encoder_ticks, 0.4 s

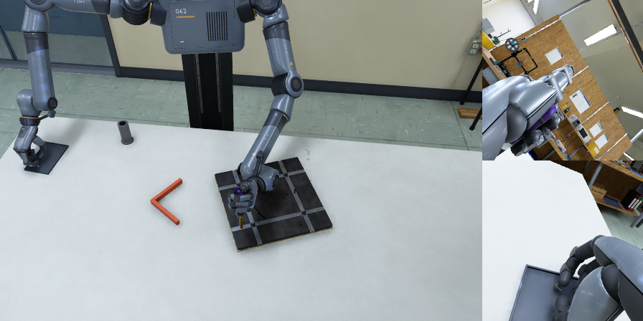R joints 56 105 -120 100 123 14 10, 357 -618 17, 13 20 -97, 84 -54 1, 2, tips 17 33 108, 25 60 109, 6 43 74, -13 40 66. L joints 32 20 -46 58 33 40 94, 699 35 191, 24 -93 27, -92 -31 -24, 0, tips 69 -94 79, 25 -46 84, 6 -35 71, -13 -37 71. Torso joints 666. Base. Camera 1411 43 1087, -69 5 -73, 7 100 0
2687,3241,686,3180,3453,2203,2163,2,17,33,108,25,60,109,6,43,74,-13,40,66,2412,2273,1526,2707,2425,2509,3120,0,69,-94,79,25,-46,84,6,-35,71,-13,-37,71,666,0,0,2048

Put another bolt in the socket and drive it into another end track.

2690,3241,685,3180,3457,2201,2159,2,17,33,108,25,60,109,6,43,75,-13,40,67,2405,2273,1532,2715,2430,2485,3120,0,67,-95,79,25,-46,82,6,-36,67,-13,-37,68,665,0,0,2048
